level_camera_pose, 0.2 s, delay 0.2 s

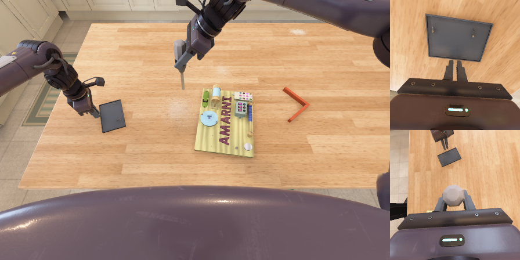R -48 380 444, -60 80 0, 0 0 100, 34. L -406 607 394, 1 100 -1, 37 -1 -93, 8. Base. Head 0 62. Camera 649, 0 89 46, 100 0 0
R488595361440580500500500600034 L398652349501600499537499407008 B500500500 E500500

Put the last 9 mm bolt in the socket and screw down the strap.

R488595361440580500500500600000 L401652351501600499570499429009 E500499
